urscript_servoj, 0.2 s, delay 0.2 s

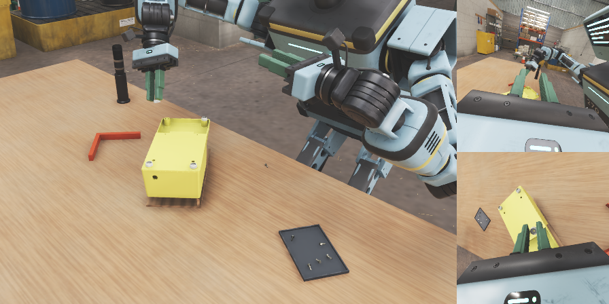R joints 151 57 -113 112 -80 48 -143, 563 -198 212, 43 44 -79, 37 -88 -30, 15. L joints 88 38 -21 95 -48 67 -45, 538 154 386, 0 -100 9, -100 0 1, 28. Torso joints 329. Base. Camera 1160 668 656, -61 -61 -51, -71 70 0
servoj([2.6374, 0.9894, -1.9677, 1.9594, -1.3925, 0.8411, -2.4970]) # right
rq_move(220) # right
servoj([1.5322, 0.6615, -0.3690, 1.6544, -0.8302, 1.1643, -0.7909]) # left
rq_move(190) # left
set_torso([0.329])
set_base([0.000, 0.000, 0.0000])

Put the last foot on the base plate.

servoj([2.5981, 1.0545, -1.9798, 2.1445, -1.6125, 1.0496, -2.5375]) # right
rq_move(230) # right
servoj([1.5187, 0.6606, -0.3684, 1.6536, -0.8298, 1.1657, -0.8009]) # left
set_torso([0.334])
